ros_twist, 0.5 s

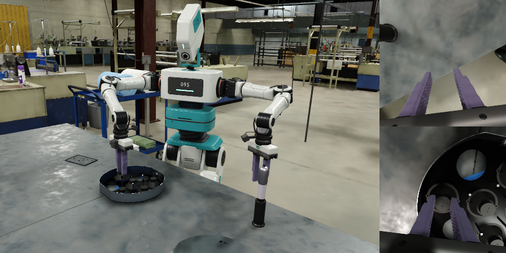R 540 -160 812, 0 -1 -100, 43 90 0, 30. L 490 472 858, 1 1 -100, -67 -74 -1, 45. Base. Camera 1693 587 1409, -91 -32 -27, -34 94 3

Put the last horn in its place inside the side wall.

right_twist: {linear: {x: 0.001, y: 0.000, z: -0.011}, angular: {x: 0.00, y: 0.00, z: 0.00}}
right_gripper: {position: 0.022}
left_twist: {linear: {x: 0.000, y: 0.000, z: 0.000}, angular: {x: 0.00, y: 0.00, z: 0.00}}
left_gripper: {position: 0.045}
cmd_vel: {linear: {x: 0.000, y: 0.000}, angular: {z: 0.000}}
